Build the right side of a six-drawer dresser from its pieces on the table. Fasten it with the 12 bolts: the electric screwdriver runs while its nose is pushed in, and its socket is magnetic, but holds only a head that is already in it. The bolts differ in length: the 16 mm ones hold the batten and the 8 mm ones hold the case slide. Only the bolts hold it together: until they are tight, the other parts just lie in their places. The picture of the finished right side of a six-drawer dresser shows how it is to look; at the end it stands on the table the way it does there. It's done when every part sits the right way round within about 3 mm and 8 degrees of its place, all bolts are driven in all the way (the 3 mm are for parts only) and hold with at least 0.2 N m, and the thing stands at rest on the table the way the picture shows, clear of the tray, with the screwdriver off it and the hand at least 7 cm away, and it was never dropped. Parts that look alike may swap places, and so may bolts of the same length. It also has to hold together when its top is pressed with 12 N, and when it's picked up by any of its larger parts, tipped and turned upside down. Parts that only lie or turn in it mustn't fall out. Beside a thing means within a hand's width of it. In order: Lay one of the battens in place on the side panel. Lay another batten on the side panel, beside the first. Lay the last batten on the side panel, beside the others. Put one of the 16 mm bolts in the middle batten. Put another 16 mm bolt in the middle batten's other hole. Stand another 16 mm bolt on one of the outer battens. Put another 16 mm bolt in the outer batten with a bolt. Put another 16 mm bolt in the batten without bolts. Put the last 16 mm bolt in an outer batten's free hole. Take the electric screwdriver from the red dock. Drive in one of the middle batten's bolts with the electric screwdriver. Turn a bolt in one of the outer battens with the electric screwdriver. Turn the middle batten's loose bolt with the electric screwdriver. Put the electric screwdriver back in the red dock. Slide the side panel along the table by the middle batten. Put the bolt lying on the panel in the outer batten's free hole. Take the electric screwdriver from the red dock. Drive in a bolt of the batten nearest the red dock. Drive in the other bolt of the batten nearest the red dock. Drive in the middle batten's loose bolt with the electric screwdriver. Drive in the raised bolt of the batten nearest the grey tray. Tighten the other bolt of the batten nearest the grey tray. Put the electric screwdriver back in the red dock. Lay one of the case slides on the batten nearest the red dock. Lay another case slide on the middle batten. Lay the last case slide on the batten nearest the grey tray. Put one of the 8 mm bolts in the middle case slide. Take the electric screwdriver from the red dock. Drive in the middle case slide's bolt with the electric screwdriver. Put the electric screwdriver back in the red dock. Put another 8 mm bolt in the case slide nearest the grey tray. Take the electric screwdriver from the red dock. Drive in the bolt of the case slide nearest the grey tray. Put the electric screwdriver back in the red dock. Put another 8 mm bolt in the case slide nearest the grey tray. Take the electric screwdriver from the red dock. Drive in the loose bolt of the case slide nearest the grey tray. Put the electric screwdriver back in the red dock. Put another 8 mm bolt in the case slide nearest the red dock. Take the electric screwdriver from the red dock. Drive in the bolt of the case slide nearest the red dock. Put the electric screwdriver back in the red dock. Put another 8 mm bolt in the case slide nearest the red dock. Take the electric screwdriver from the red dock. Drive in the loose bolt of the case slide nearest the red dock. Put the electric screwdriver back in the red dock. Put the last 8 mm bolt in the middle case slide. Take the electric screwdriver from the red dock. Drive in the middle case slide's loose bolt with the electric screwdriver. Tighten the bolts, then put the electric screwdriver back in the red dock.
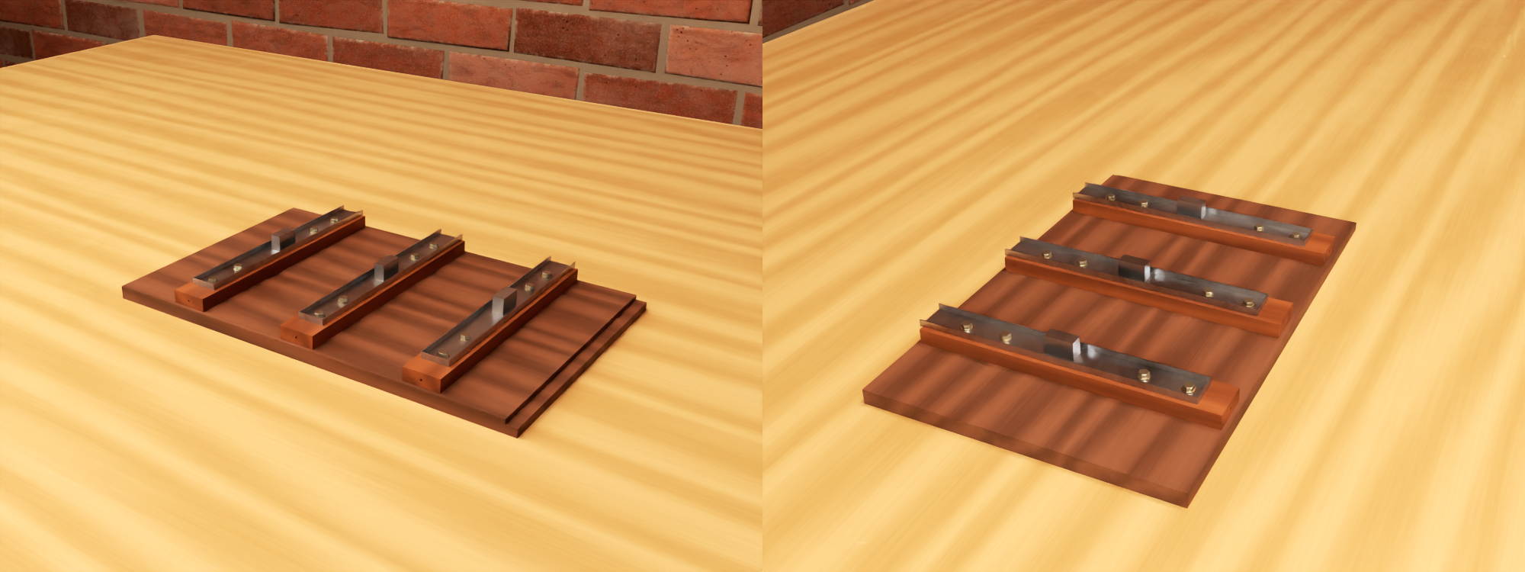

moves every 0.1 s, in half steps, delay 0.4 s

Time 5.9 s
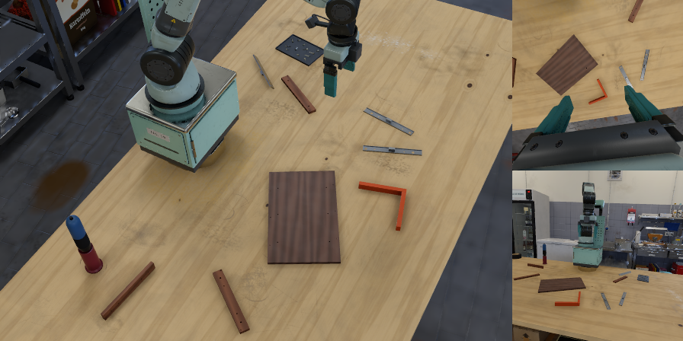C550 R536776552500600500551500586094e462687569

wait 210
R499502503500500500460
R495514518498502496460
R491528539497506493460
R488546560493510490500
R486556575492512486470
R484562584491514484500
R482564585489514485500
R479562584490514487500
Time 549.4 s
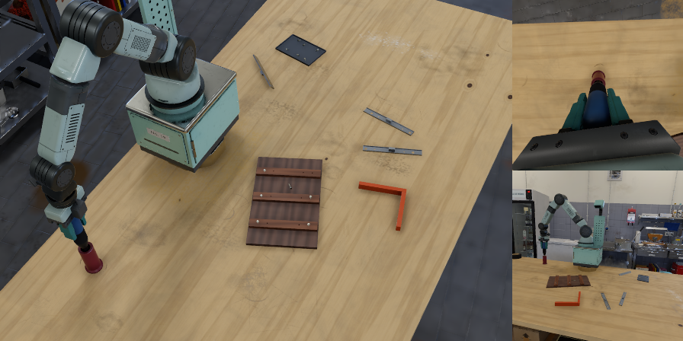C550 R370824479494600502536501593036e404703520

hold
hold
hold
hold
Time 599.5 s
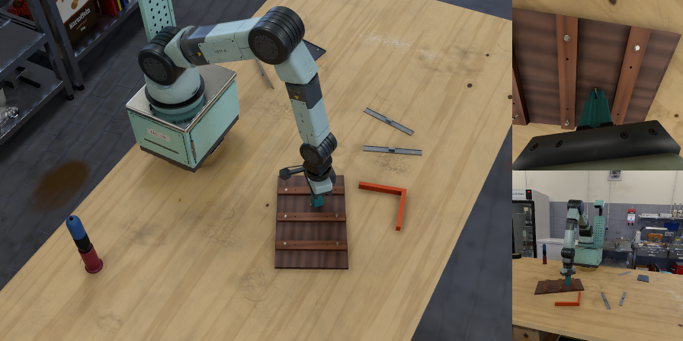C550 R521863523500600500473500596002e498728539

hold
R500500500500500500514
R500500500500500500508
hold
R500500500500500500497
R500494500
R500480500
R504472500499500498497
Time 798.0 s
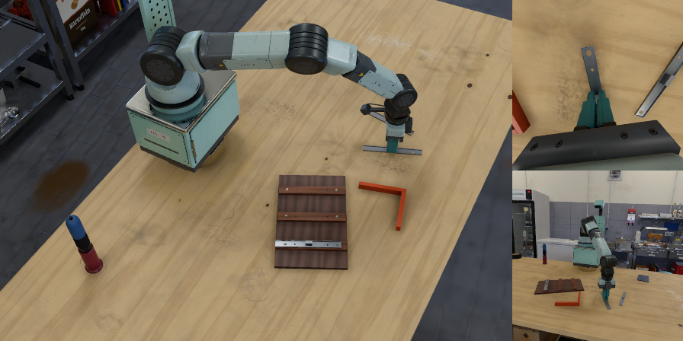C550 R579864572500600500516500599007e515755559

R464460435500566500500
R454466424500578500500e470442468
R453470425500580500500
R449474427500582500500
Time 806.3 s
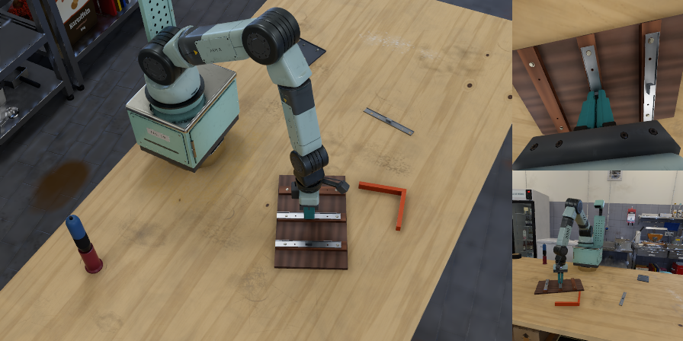C550 R514860511500600500494500400007e495726536

hold
hold
hold
hold
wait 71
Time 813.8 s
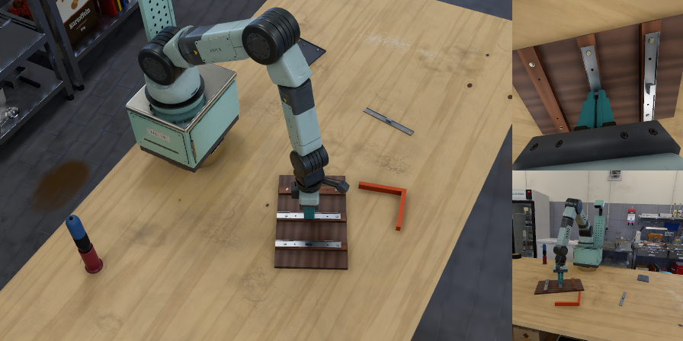C550 R514860511500600500494500400007e495726536

hold
hold
hold
hold
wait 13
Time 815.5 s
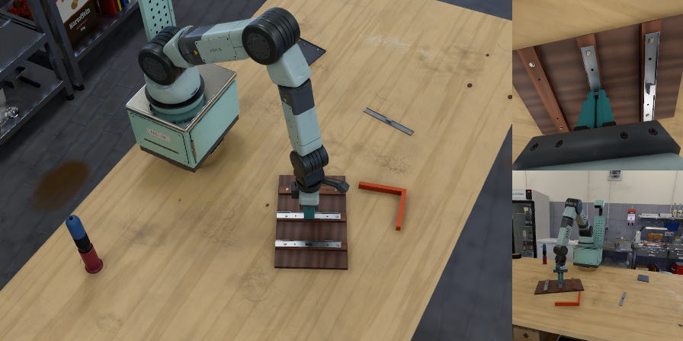C550 R514860511500600500494500400007e495726536

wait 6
R499502503
R498502501502500499511
hold
hold
hold
hold
R502486499
R503464501500500500522
R514448507500490500500
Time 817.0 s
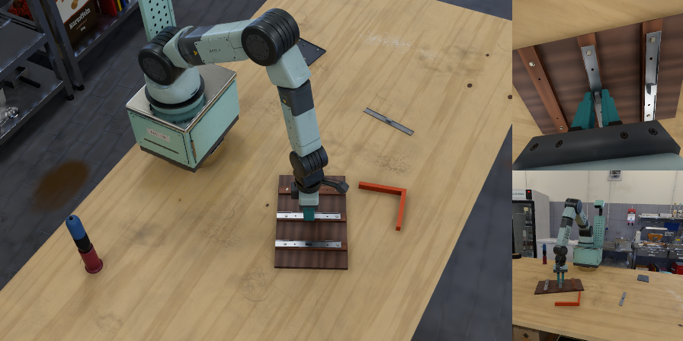C550 R514860511500600500494500400018e494726535

R532446516500476500500
R554450532500456500500
R575454549498438501500e507480545
R586460562499426503500
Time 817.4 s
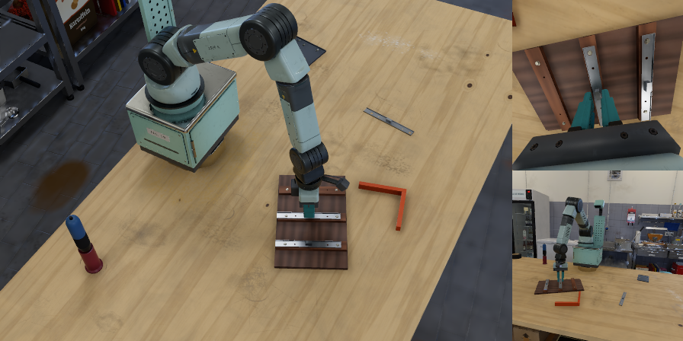C550 R514855511501600500494500400022e494723536

R588468568500424500500
R583476572500424500500
R581482577500424500500
R578488585500424500500
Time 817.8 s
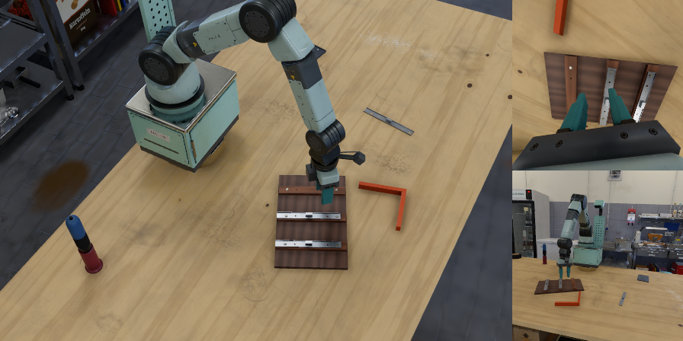C550 R527845519500600500529500404040e494717544

R575494587500428500500
R573498597502426499500
R568502596502426499500
R563506594500430500500
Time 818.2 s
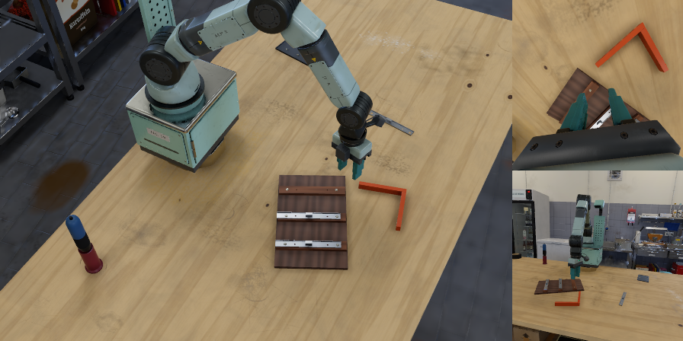C550 R544840534500600500575500434040e497718553

R561512600500430500500
R552516599500432500500e528540531
R548520606500432500500
R542524602500436500500
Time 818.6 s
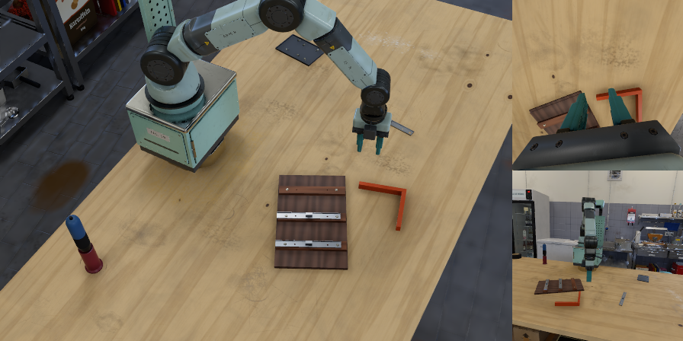C550 R559840553500600500598500481040e502722560

R540528607502436499500
R535532601502438499500
R528532595499444498500
R521534580499454498500
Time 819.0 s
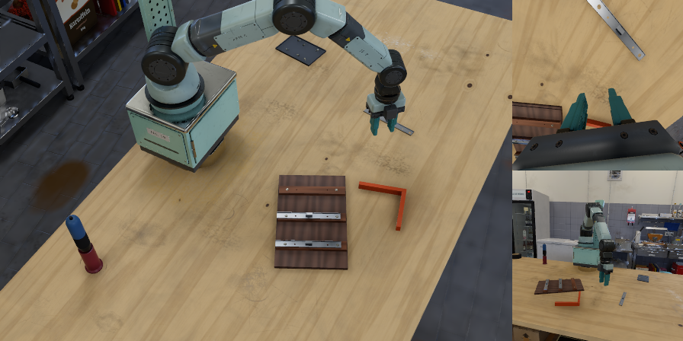C550 R571843574499600499596501529040e508730567

R517534565500464500500
R510536542502476499500
R505532524502488499500
R501520506
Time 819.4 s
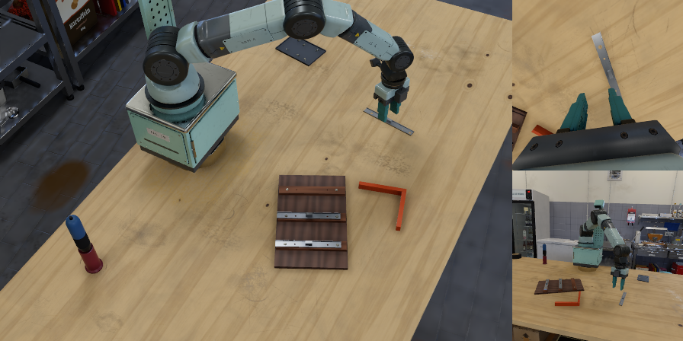C550 R578850594500600499575501566040e514742577

R499510503
hold
hold
hold
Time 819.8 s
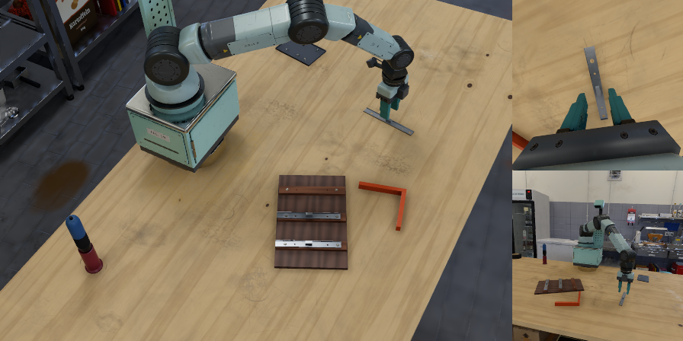C550 R580857602500600500565500576040e516750582

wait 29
R500502500500500500494
R502512499500498500500
R505524496
R505528496500498500494
R503524497
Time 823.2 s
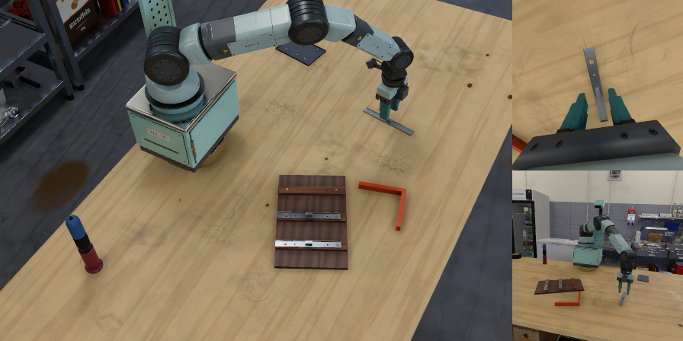C550 R579857602500600500565500576040e516751582

R502520499499500498494
R500518500
R498512501
hold
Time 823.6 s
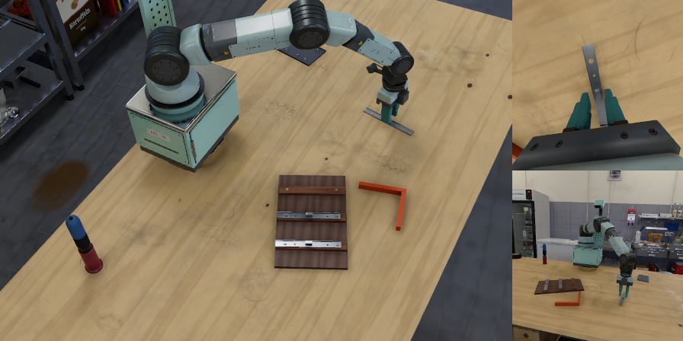C550 R580862601500600500564500577027e517754582

hold
R501500502500500500494
hold
R500500500500500500494
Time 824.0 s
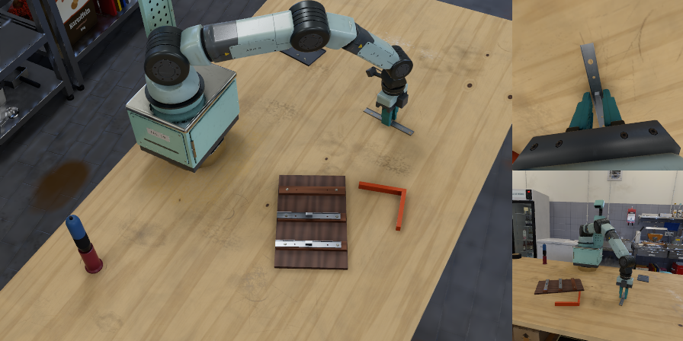C550 R580865601501600500564500576021e517757582

hold
R500500500500500500497
hold
hold
